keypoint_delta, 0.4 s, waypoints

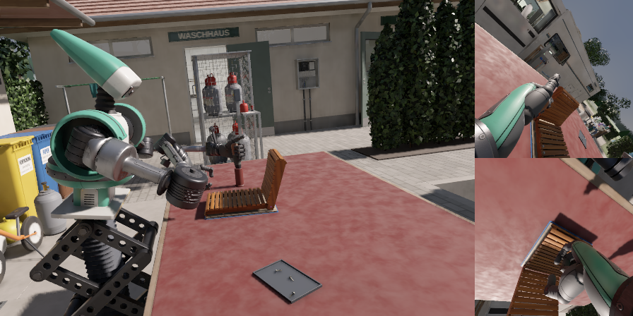R -119 341 1150, 96 28 2, -28 93 25, 13, tips 18 27 107, 17 67 108, 6 43 74, -10 40 66, -21 39 59. L -38 295 1439, 13 -1 -99, -99 1 -13, 0, tips 65 -95 79, 22 -54 83, 5 -53 84, -12 -52 85, -31 -59 86. Base. Camera 481, -2 22 97, 100 9 0

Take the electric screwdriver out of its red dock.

R499500500502495500500504502t500500500i500500500m500500500r500500500l500499499 L500500500502501501502501501t500500499i500502497m500500497r500502497l500502499 B500500500
